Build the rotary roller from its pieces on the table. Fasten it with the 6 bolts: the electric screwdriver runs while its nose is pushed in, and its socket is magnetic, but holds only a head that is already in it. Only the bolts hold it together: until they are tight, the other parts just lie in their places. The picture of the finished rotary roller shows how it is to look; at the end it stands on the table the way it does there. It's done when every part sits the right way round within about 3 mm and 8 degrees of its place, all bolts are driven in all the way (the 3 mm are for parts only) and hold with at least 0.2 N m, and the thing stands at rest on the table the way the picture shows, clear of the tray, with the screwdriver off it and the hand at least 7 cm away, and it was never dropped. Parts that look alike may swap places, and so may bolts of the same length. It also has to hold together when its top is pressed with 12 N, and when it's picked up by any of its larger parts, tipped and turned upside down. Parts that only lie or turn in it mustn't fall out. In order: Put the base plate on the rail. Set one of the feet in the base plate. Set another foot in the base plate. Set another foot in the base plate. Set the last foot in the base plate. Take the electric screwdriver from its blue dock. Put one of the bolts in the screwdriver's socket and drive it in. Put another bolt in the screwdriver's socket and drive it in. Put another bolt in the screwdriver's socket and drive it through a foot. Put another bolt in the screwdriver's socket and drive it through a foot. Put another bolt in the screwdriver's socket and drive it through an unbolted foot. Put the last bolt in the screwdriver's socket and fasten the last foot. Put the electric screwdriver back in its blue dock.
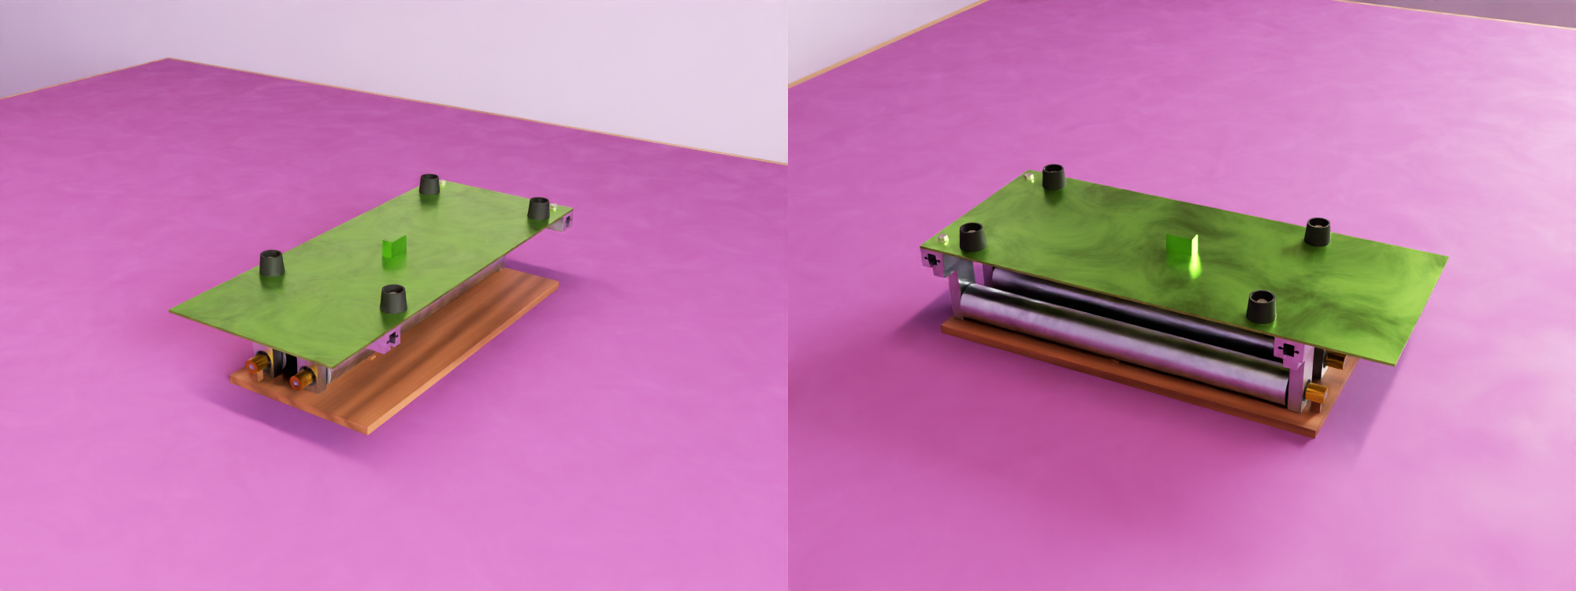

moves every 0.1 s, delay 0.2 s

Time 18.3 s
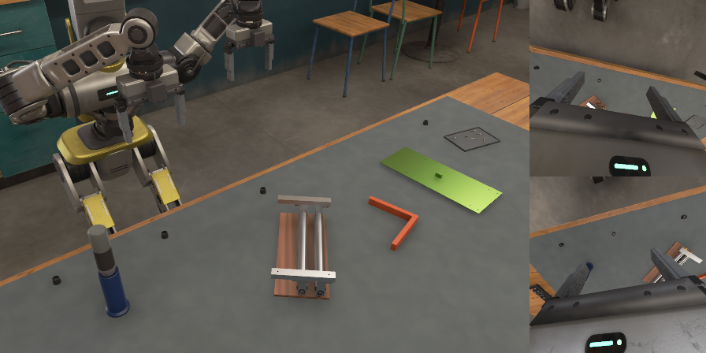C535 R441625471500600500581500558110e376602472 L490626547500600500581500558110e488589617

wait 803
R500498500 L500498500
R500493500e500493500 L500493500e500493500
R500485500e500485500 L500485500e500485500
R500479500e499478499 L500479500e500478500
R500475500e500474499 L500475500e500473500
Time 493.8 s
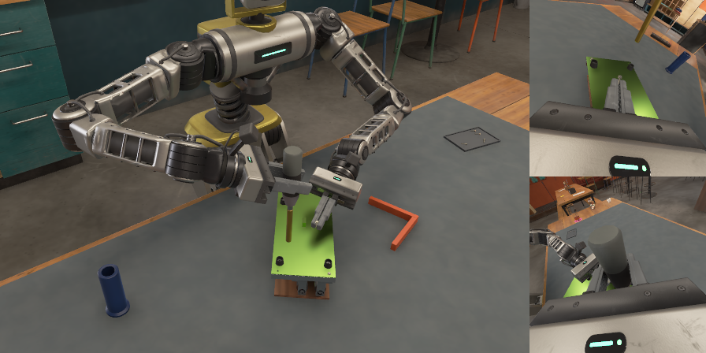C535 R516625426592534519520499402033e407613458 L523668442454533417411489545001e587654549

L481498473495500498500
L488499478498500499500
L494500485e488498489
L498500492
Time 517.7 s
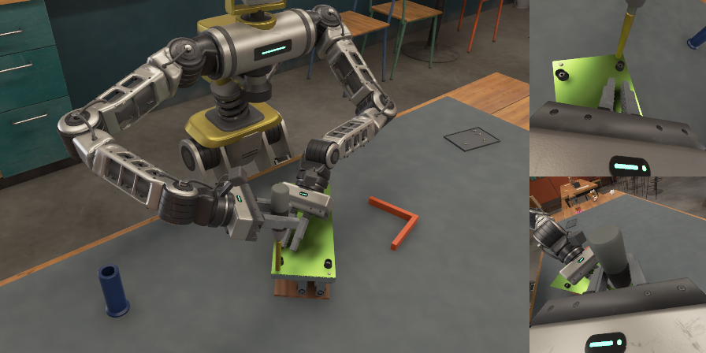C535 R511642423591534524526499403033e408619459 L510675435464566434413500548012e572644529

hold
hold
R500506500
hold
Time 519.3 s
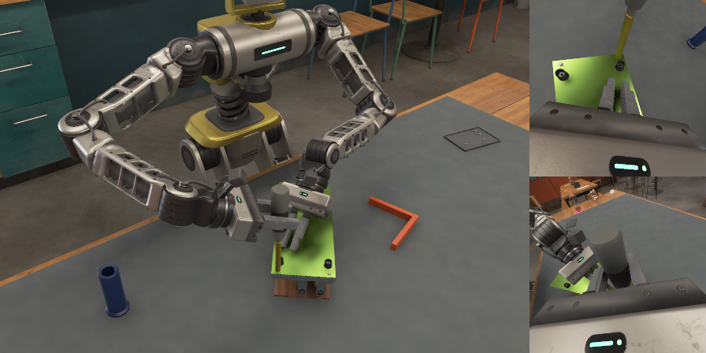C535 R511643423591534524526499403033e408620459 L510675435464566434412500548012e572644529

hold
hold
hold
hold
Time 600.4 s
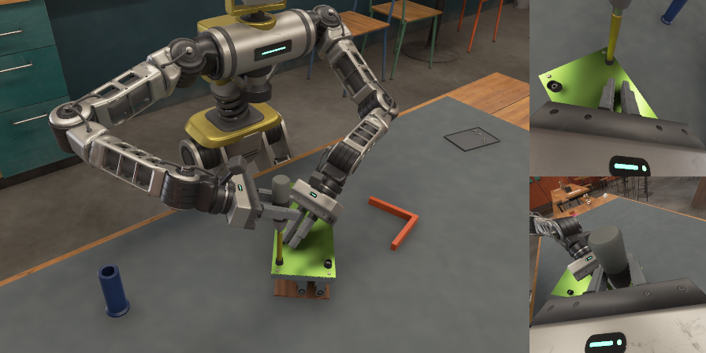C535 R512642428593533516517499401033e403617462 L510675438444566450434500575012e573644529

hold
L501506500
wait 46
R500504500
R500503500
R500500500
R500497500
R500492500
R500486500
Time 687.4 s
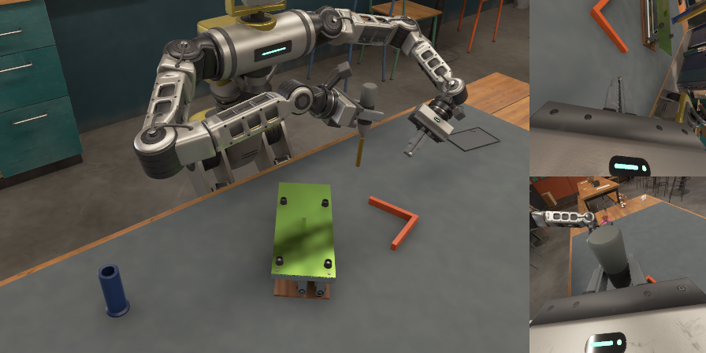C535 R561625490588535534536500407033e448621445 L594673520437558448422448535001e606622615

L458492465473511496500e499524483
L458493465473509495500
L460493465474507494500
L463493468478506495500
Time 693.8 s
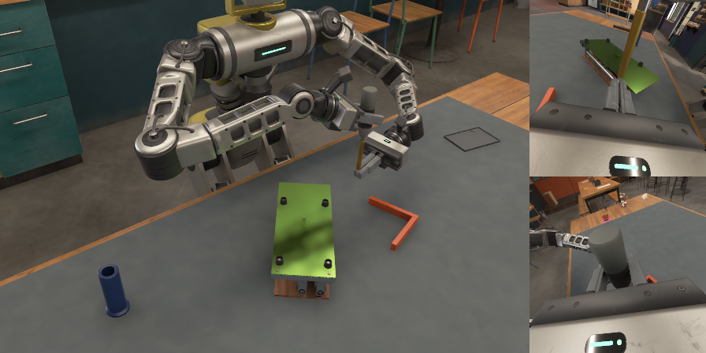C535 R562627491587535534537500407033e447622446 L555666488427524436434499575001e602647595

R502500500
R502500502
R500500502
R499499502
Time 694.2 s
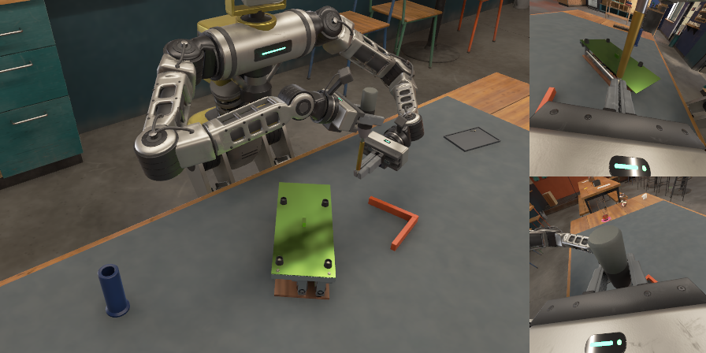C535 R562627490587535534537500407033e448622446 L555666488427524436434499575001e602647595

R498499501
R498499499
R499500498
hold
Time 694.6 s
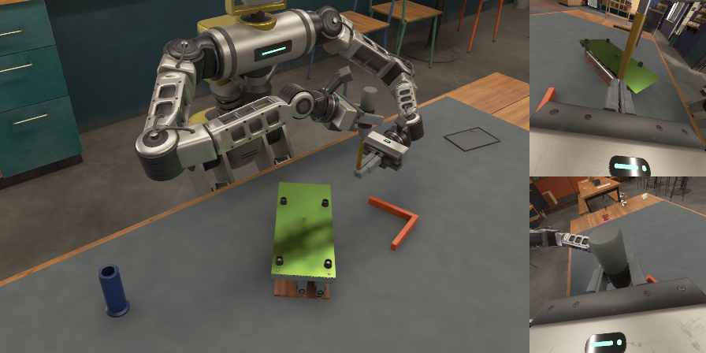C535 R562627491587535534537500407033e447622446 L555666488427524436434499575001e602647595

R501500500
hold
hold
R500501500 L500499500
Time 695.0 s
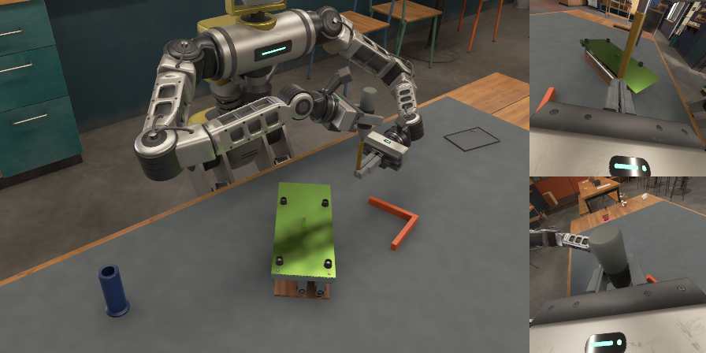C535 R562627491587535534537500407033e447622446 L555666488427524436434499575001e602647595

hold
hold
hold
hold
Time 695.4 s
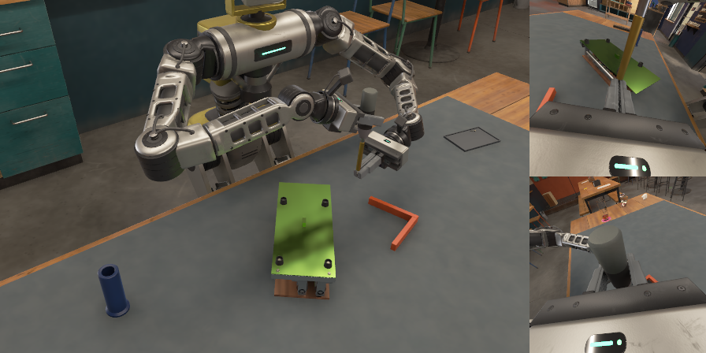C535 R562627491587534534537500407033e448622446 L555666488427524436434499575001e602647595

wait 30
L500501500500500500514
hold
L500500500
hold
L501499501
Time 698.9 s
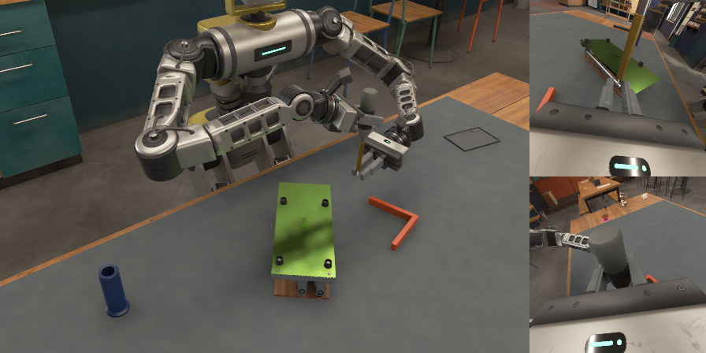C535 R562627491587535534537500407033e448622446 L555666488427524436434499575015e602647595

L504499503
L506498506
L508498509
R497499499 L509497511
R492499495 L510497510
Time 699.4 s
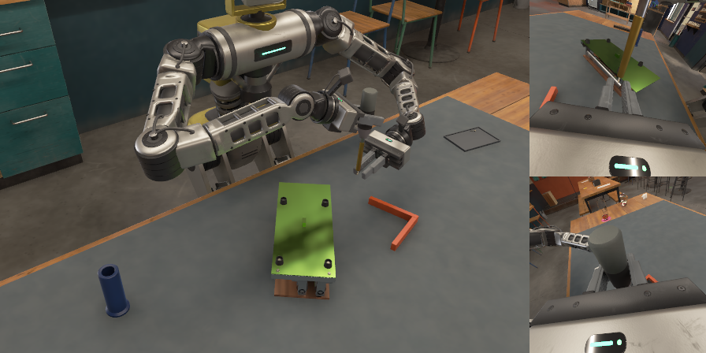C535 R562627491587535534537500407033e448622446 L557665489427524436434499575015e602646596

R485499489 L509497508
R478499483 L507499506
R472499480 L505499505
R469500477 L504500504
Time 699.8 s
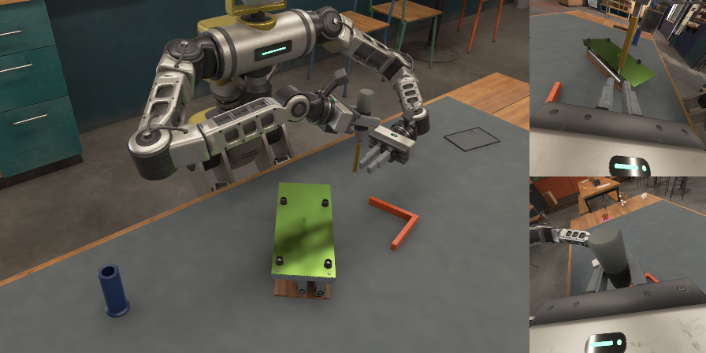C535 R557627487587535534537500407033e440621446 L561664493427524436434499575015e603644601

R471503478 L503500503500501499500
R477508482 L501500500500502498500
R484513488 L497501495501503497500
R492516493 L490503488502506495500
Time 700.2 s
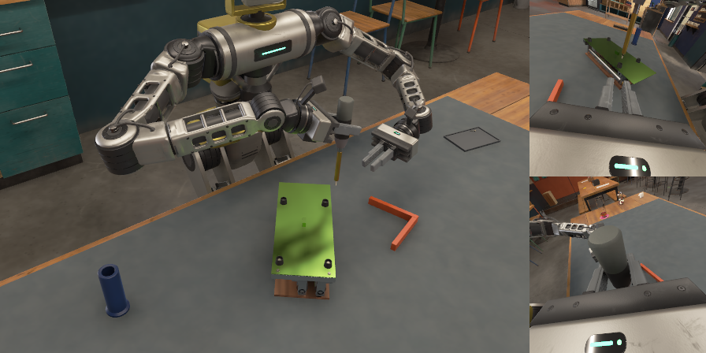C535 R546628479587535534537500407033e427620449 L563664495427524436434499575015e603643602

R497515497 L484504481503510492503
R499511499500500500500 L479505474504513489500
R500507499 L475505470504515488496
L474504468504516488500
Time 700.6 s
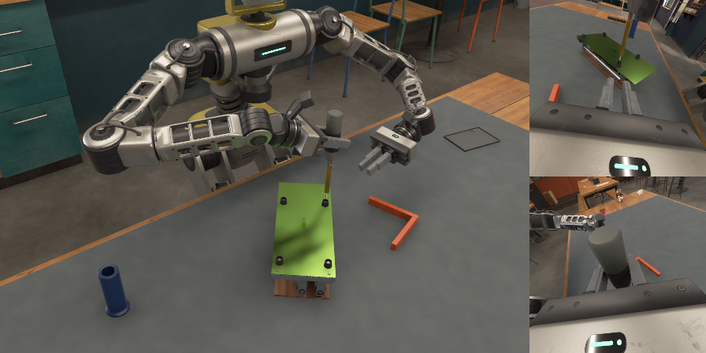C535 R541634476587534534537500407033e421623452 L559665490423531444442502581017e604644593

R500500500 L474504468504517488500
L475505468504517489500
L475505468504518489500
L474504469504518490500
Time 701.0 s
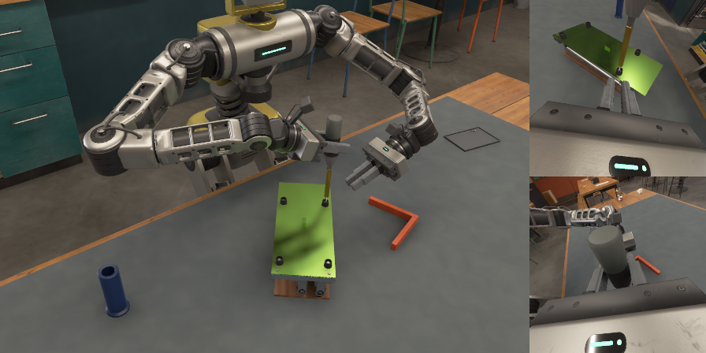C535 R541636476587534534537500407033e421623452 L547667477419548465463506593013e603644567

L475504470504517491500
L478505473504515492503
L482506478503513493500
L487507484502510495496
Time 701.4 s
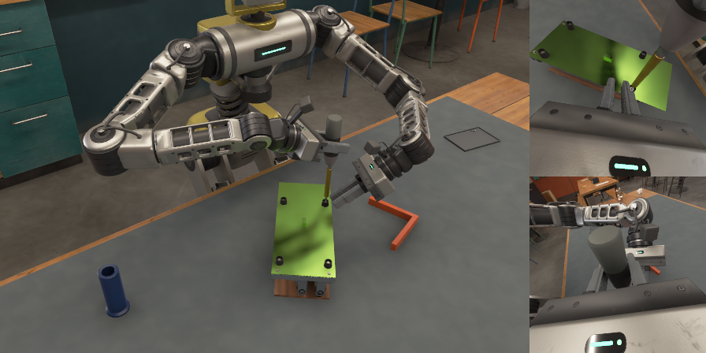C535 R541636476587534534537500407033e421623452 L536669464421561490490504599013e592638540

L493508490501506497500
L497507495
L499505499
L500502500
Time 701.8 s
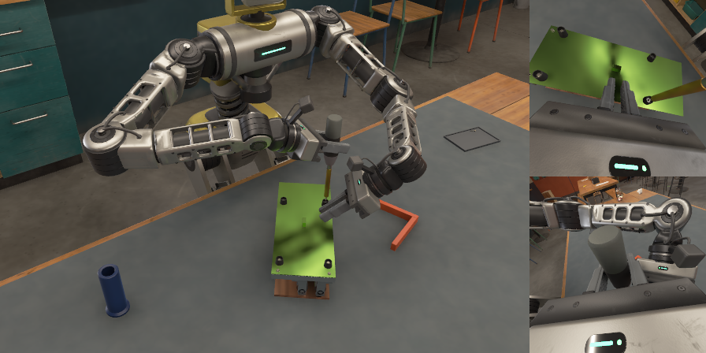C535 R541636476587534534537500407033e421623452 L530672457425566504506500600012e579632526

hold
hold
hold
hold
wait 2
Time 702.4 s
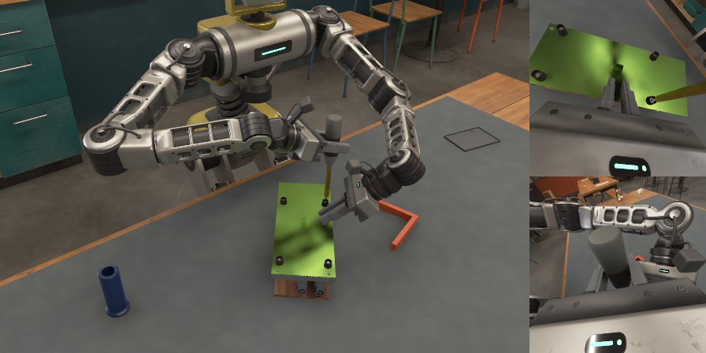C535 R541636476587534534537500407033e421623452 L530673456426567504506501600012e578633526

hold
hold
hold
hold
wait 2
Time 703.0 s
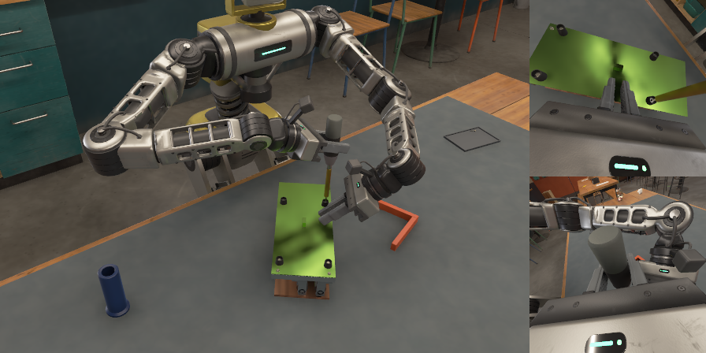C535 R541636476587534534537500407033e421623452 L530673456426567504506501600012e578633526

hold
hold
hold
hold
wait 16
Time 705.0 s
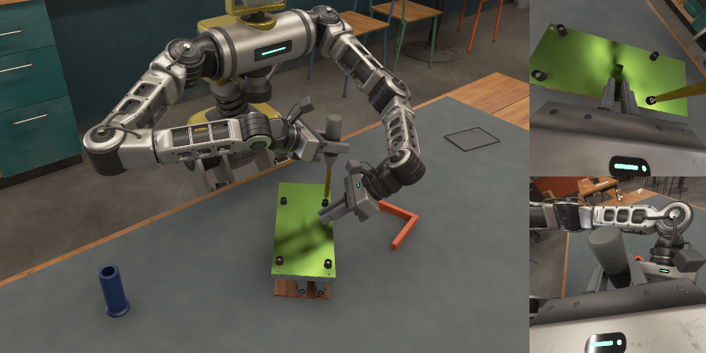C535 R541636476587534534537500407033e421623452 L530673456426567504506501600012e578633526

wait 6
R500501500
R499503501
R499503501
R499502500
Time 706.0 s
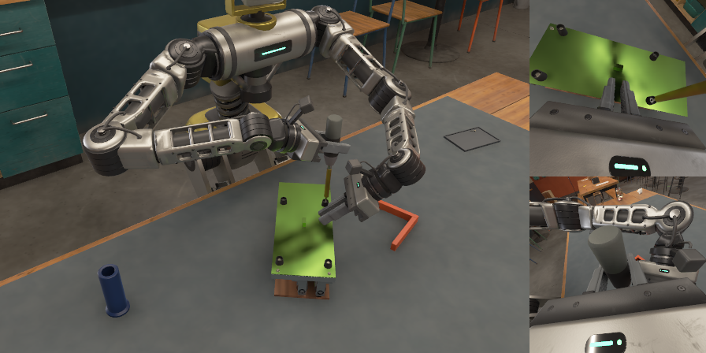C535 R541636476587534534537500407033e421624452 L530673456426567504506501600012e578633526

R500502500
hold
hold
R499501500
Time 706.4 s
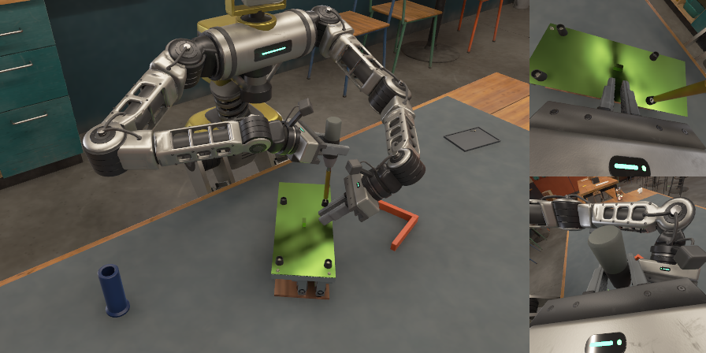C535 R541637476587534534537500407033e421624452 L530673456426567504506501600012e578633526

R499502500
R499502500
R500502500
R500502500
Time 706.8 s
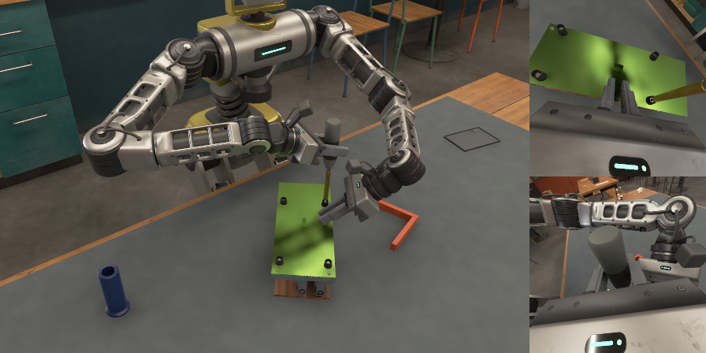C535 R541638476587534534537500407033e421624453 L530673456426567504506501600012e578633526

R500502500
hold
R500500500
hold
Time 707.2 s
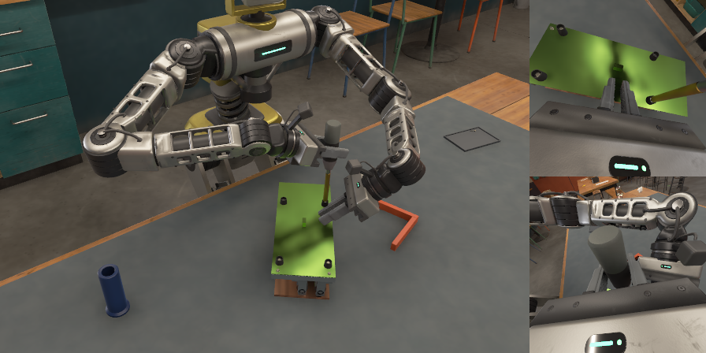C535 R541639476587534534537500407033e421625453 L530673456426567504506501600012e578633526

R500500501
R499500501
R499500500
R500500499
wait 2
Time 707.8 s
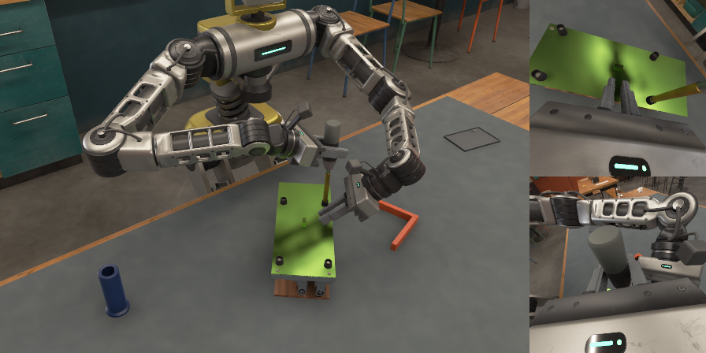C535 R541639476587534534537500407033e421625453 L530673456426567504506501600012e578633526

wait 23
R501499499
hold
R502500499
R501500500
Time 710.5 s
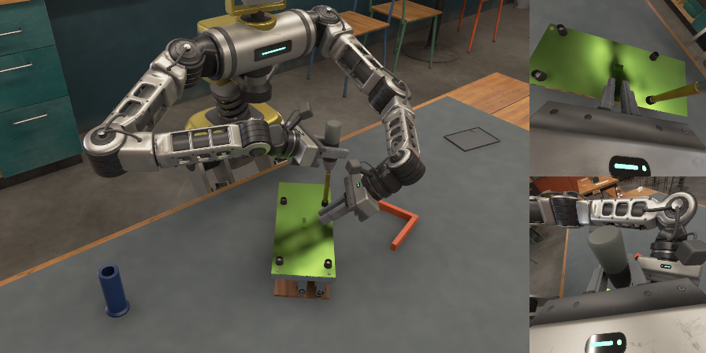C535 R541639476587535534537500407033e421625453 L530673456426567504506501600012e578633526

R499500501
hold
R499500500
hold
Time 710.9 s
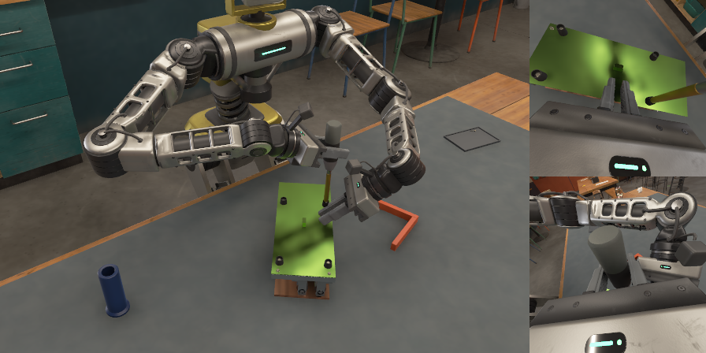C535 R541639476587534534537499407033e421625453 L530673456426567504506501600012e578633526

R500500500
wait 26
R500501500
R500504500
R500506500
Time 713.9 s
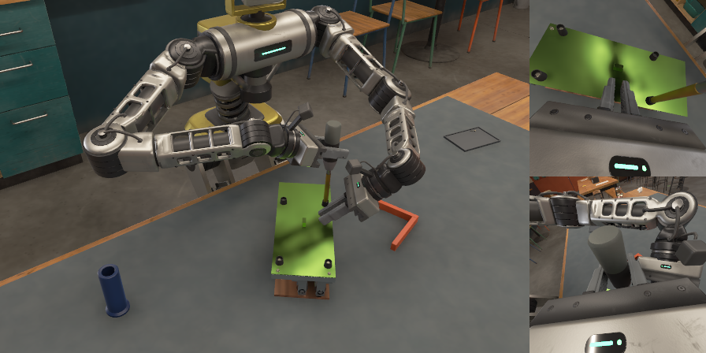C535 R541639476587534534537500407033e421625453 L530673456426567504506501600012e578633526

R500507500
R500506500
R501506500
hold
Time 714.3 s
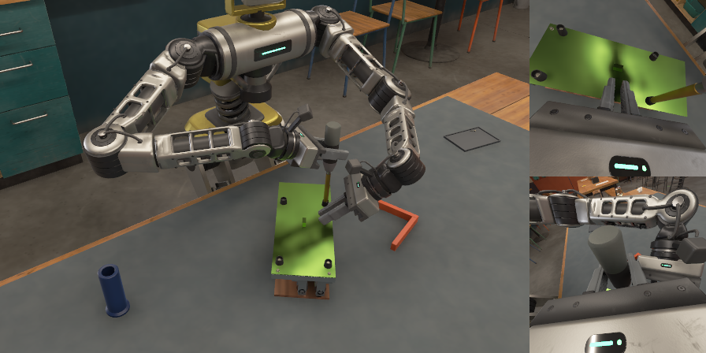C535 R541640476588534534537499407033e421625453 L530673456426567504506501600012e578633526

hold
hold
hold
R500505500
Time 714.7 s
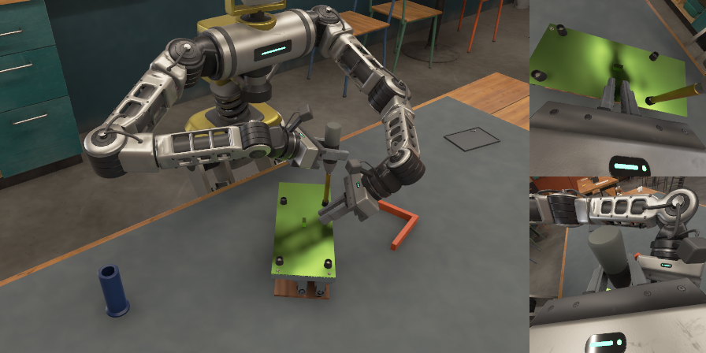C535 R541640476587534534537500407033e421625453 L530673456426567504506501600012e578633526

Re500507502
R500506500 L500501499
L500503499
L500506500
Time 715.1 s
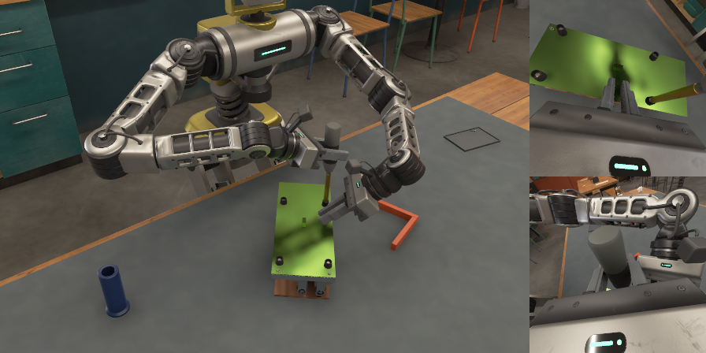C535 R541641476587534534537500407033e421626453 L530673456426567504506501600012e578633526

L500507500
L500506500
L500504499
hold
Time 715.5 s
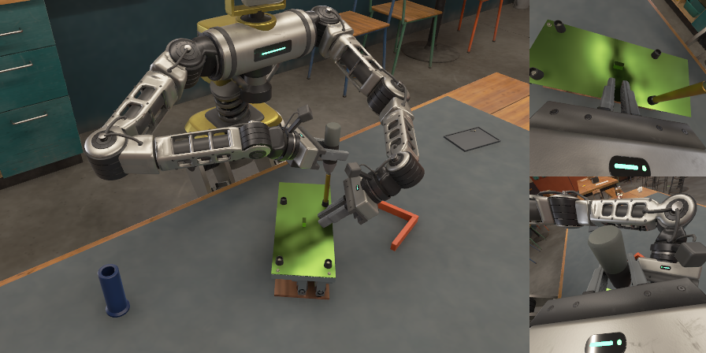C535 R541641476588534534537499407033e421627453 L530675456425567504506501600012e577633526

L501504500
hold
hold
hold
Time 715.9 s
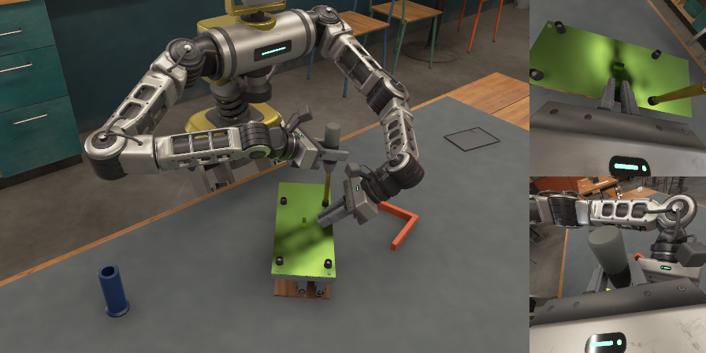C535 R541641476588534534537499407033e421627453 L529675456425566504506501600012e577633526

hold
hold
hold
hold
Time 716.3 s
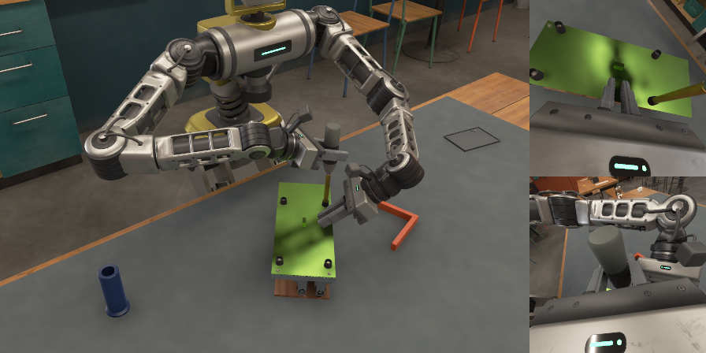C535 R541641476588534534537499407033e421627453 L529675456425566504506501600012e577634526

R501505500
hold
R500505499 L501503500
R500505499
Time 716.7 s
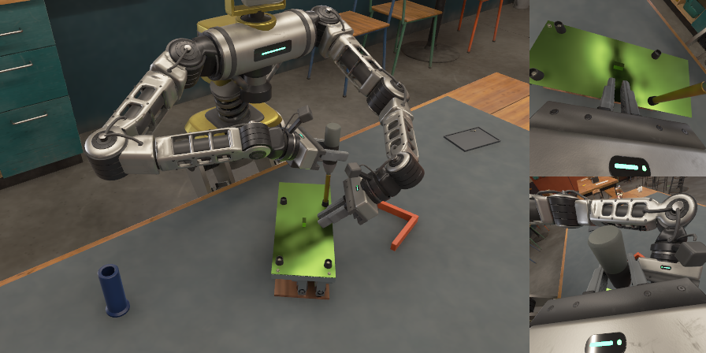C535 R541641476587534534537499407033e421627453 L529675456425566504506501600012e577634526

hold
hold
R501506500 L501504500
hold
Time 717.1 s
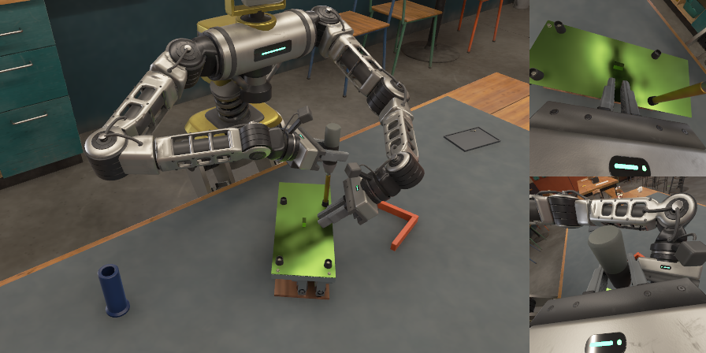C535 R541641476588534534537500407033e421627453 L529675456425566504506501600012e577634526

hold
hold
hold
hold
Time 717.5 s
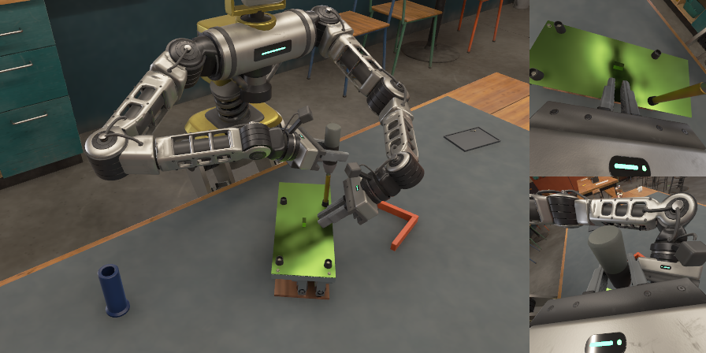C535 R541641476587534534537500407033e421627453 L529675456425566504506501600012e577634526

R500506500
hold
hold
hold
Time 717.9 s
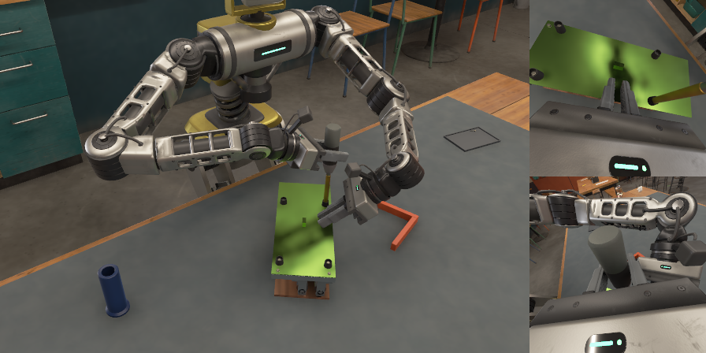C535 R541641476588534534537499407033e421627453 L529675456425566504506501600012e577634526

hold
hold
hold
hold
